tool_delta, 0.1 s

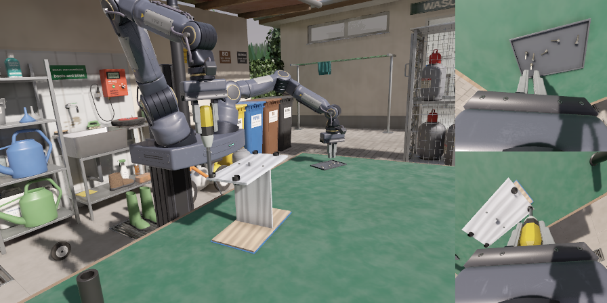R -63 109 762, -1 100 -1, -92 -1 -39, 33. L 502 398 1460, -1 100 4, -99 0 -15, 10. Base. Camera 436, -2 23 97, 100 7 0

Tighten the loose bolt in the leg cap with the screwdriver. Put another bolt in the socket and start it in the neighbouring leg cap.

R499500503500499500467 L500499502500500500500
